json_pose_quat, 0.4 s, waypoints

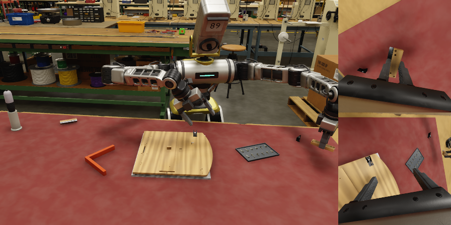R 397 -96 137, -1 58 -81, 32 77 55, 96. L 576 340 84, -10 2 -100, 65 -75 -8, 22. Base. Camera 1383 -368 628, -90 13 -42, 14 99 0
{"right": {"position": [0.397, -0.096, 0.137], "rotation": [0.054, -0.151, -0.940, -0.302], "gripper": 0.096}, "left": {"position": [0.576, 0.340, 0.084], "rotation": [0.025, -0.935, -0.351, 0.042], "gripper": 0.022}, "base": [0.000, 0.000, 0.000]}

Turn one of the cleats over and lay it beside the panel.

{"right": {"position": [0.480, -0.100, 0.204], "rotation": [0.134, -0.179, -0.786, -0.577]}, "left": {"position": [0.559, 0.247, 0.126], "rotation": [-0.153, -0.835, -0.506, 0.152], "gripper": 0.012}}
